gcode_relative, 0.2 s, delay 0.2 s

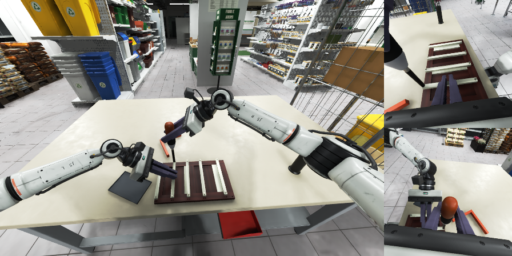R 550 70 191, 13 75 -64, 99 -16 1, 35. L 471 51 38, 0 -75 -66, -100 0 0, 8. Base. Head -4 38. Camera 155 -6 531, 79 -5 -61, -7 -100 0

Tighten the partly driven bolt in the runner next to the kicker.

T1 G91 G1 X0.3 Y0.1 Z-3.3 A0.0 B0.0 C0.0 S0.3
T2 G91 G1 X0.0 Y0.0 Z0.0 A0.0 B0.0 C0.0 S9.1
